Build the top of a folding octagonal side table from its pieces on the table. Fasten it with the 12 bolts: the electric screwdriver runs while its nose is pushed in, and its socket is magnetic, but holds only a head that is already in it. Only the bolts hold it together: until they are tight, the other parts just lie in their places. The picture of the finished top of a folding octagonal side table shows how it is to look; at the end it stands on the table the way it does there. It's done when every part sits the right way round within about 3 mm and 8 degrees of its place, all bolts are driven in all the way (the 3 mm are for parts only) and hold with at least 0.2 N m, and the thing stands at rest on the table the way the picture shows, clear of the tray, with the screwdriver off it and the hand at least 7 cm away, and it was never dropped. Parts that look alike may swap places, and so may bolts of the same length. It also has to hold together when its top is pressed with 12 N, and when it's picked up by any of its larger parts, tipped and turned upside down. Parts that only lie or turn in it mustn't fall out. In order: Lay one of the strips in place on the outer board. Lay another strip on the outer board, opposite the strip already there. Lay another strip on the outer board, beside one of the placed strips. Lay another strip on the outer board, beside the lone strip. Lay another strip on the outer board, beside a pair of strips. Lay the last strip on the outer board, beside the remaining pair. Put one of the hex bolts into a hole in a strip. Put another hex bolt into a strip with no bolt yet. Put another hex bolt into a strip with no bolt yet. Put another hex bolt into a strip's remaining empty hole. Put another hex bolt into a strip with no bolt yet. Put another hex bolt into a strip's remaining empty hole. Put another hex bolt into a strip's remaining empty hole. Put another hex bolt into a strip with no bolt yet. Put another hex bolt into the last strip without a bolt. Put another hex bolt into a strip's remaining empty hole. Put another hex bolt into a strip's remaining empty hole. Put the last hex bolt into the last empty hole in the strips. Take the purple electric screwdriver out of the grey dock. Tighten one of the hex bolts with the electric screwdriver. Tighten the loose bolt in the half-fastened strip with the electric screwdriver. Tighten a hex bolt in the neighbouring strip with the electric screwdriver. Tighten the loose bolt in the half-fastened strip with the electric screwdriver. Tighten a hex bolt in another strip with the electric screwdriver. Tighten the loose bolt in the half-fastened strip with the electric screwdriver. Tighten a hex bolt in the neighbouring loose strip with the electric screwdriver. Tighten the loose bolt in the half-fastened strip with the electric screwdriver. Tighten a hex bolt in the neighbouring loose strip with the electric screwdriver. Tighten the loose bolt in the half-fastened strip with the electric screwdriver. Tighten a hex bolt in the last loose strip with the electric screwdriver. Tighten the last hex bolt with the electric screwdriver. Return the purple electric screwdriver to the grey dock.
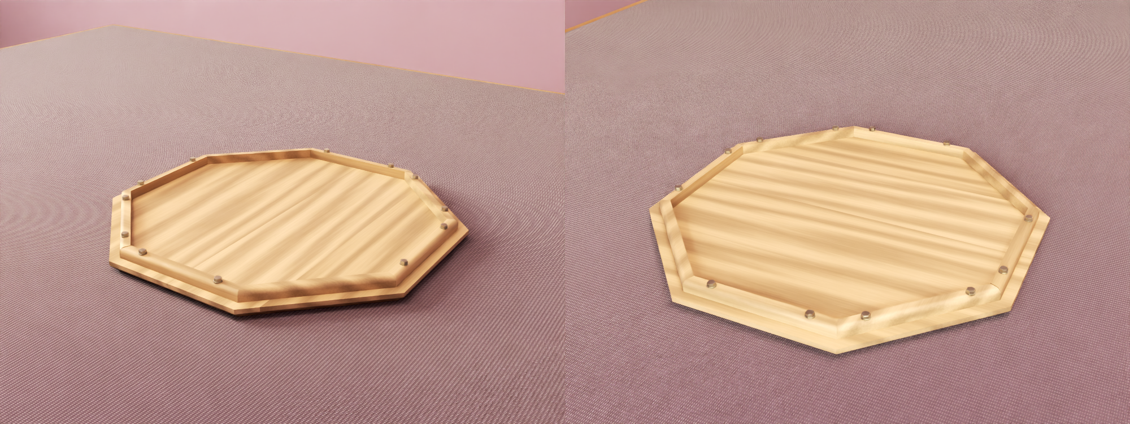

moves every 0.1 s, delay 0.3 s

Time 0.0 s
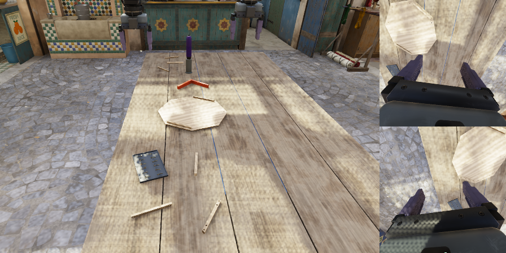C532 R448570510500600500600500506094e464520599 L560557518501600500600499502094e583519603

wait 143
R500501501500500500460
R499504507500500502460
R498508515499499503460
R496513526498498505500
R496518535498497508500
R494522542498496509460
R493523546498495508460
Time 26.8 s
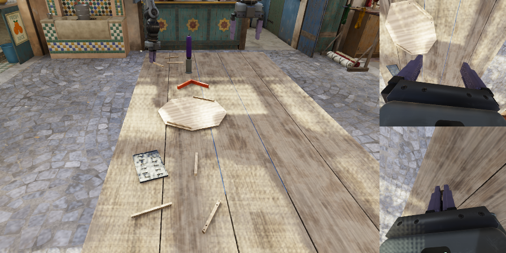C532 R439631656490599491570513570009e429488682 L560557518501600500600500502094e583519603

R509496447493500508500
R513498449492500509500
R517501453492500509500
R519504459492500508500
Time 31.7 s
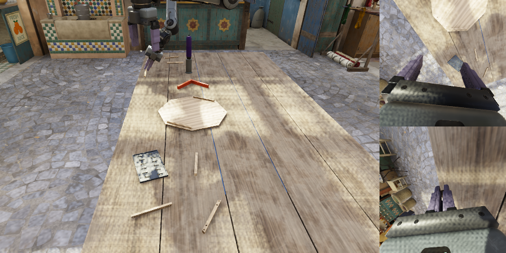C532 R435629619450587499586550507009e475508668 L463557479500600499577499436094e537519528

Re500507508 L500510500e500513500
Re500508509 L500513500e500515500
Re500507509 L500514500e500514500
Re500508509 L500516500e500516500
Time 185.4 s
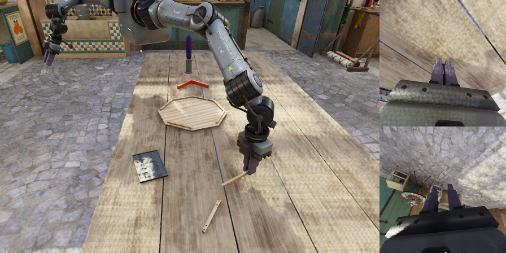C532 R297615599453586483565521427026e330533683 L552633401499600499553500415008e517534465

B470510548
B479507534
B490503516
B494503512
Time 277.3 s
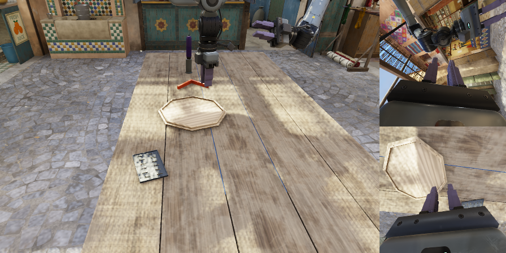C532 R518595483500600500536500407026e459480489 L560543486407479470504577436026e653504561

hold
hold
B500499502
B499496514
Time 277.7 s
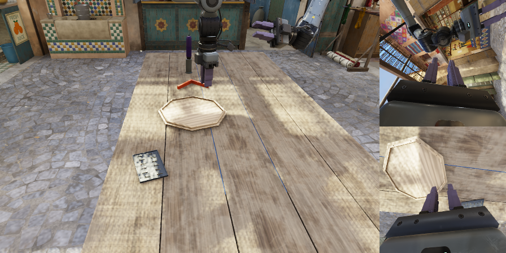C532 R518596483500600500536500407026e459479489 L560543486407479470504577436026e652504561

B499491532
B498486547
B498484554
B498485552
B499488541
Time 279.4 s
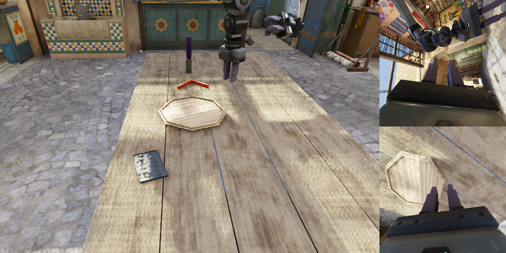C532 R544596495500600500571500429026e488479476 L580543515428479434530577443026e634504622

B492489549
B492486556
B492487553
B494490542
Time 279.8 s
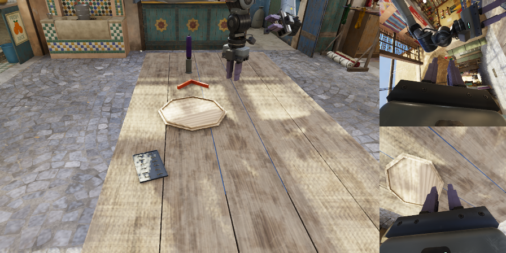C532 R547595498500600500575500434026e492479476 L582543521432479429534577445026e629504631

B496494525
B498497512
B497497516
B493494533
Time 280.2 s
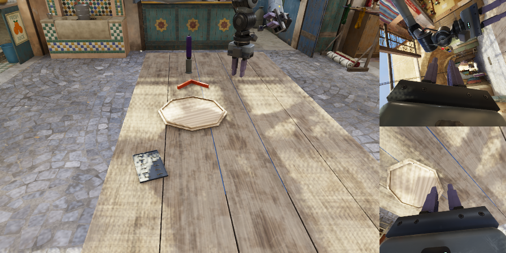C532 R554596508500600500585500447026e504479478 L585543536444479420542577451026e614504652

B489490548
B488488554
B489489551
B492491539
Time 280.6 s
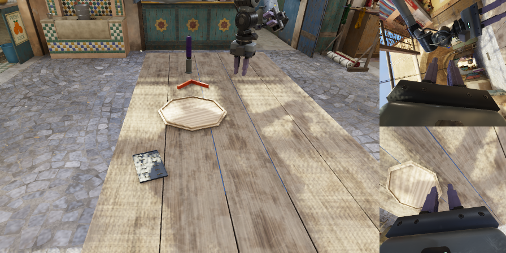C532 R557595512500600500588500453026e508479479 L586543543450479416545577454026e607504661

B496495521
B498498511
B495498519
B491495537
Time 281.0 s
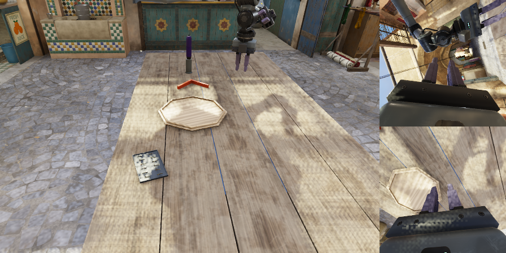C532 R560596525500600500594500467026e518479484 L585543559463479409551577462026e588504678

B487492551
B486491555
B487492550
B491494537
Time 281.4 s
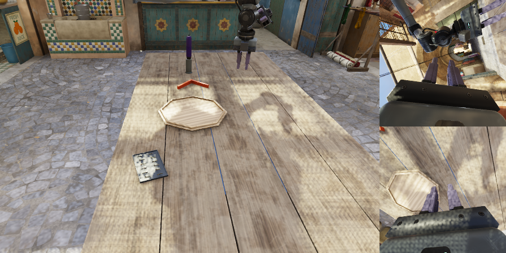C532 R562595531500600500596500473026e522479487 L584543567469479407554577465026e578504686

B495497519
B497499511
B495498521
B490496539
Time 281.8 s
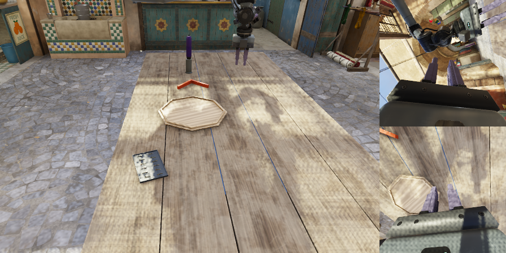C532 R563596545500600500599500488026e530479496 L579543584484479404558577474026e556504700

B485495551
B484494554
B486495548
B491497535
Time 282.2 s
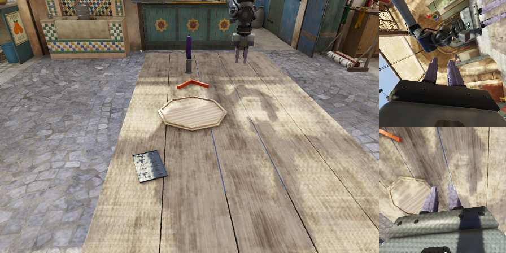C532 R563595552500600500600500495026e534479500 L577543591491479403560577478026e545504707

B496499516
hold
hold
hold
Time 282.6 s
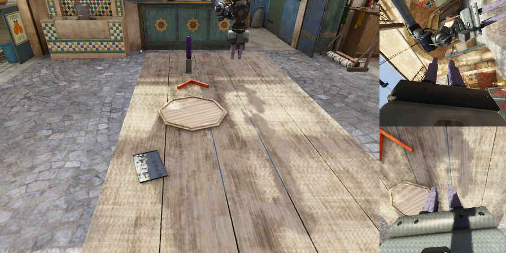C532 R560596567500600500600500510026e539479511 L568543608505479402563577487026e520504717

hold
hold
hold
hold
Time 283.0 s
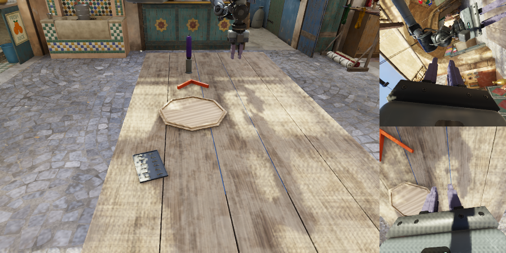C532 R561595567500600500599500510026e539479512 L568543608505479402563577487026e519504717

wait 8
R500500499500501500484
R501501495500503500500
R503502490500506500500
R505503484501511500500
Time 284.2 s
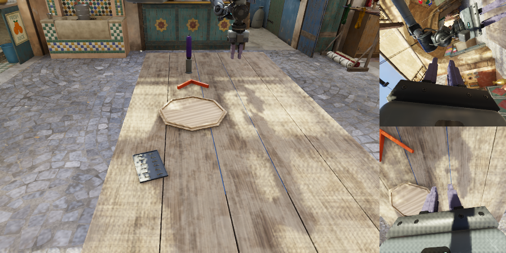C532 R560595567500600500600500510026e539479512 L568543608505479402563577487026e519504717

R506504479502515500500
R507504475502518500500
R507504474501519500500
R506505473501519500500
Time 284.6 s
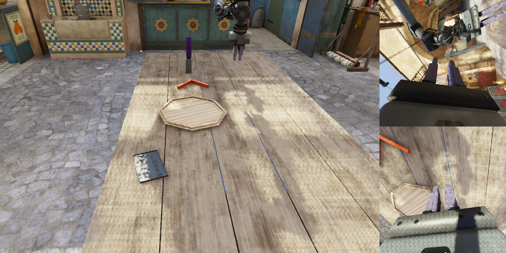C532 R562597562500600501600500497010e539480508 L568543608505479402563577487026e519504717

R505506473501518499500
R505505473501518499500
R504504473501518499500
R503505473501519499500
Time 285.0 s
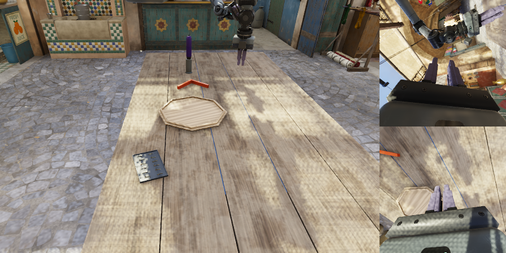C532 R565599550501600503595500468010e536483497 L568543608505479402563577487026e519504717

R502505474501519499500
R501505474501518499500
R501504473502518499500
R500504473501519499500e484511475
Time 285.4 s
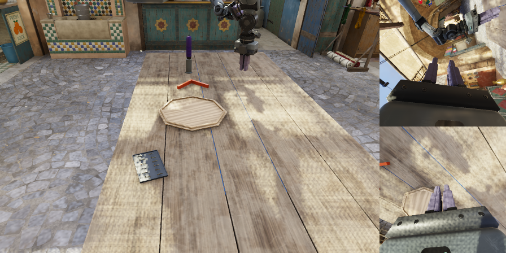C532 R566601538503600504582500442010e532486486 L568543608505479402563577487026e519504717

R499505472501519499500 Le500500500
R497505472501518499500e484509478
R499504473500518498500
R496507473500519499500
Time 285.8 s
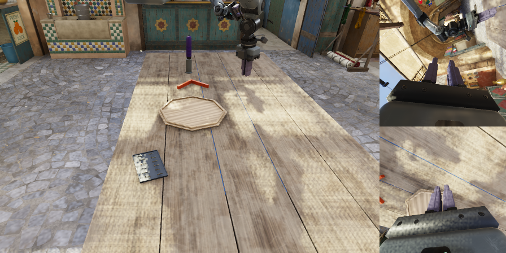C532 R567603526506600505562500421010e525489476 L568544608505479402563577487026e519505718

R496505474501519499500
R496505473501518498500
R495505473500518498500
R493504474500518499500
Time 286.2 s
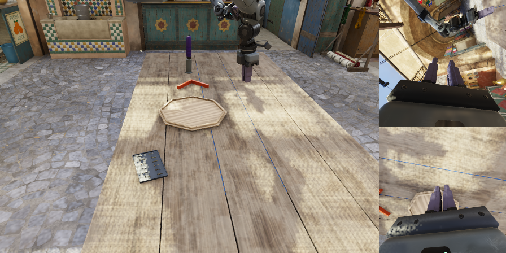C532 R565605514509600504537500407010e518492467 L568543608505479402563577487026e520504717

R493504475500518499500
R493505474500519498500
R492506474500519498500
R491505474500518499500e486500490
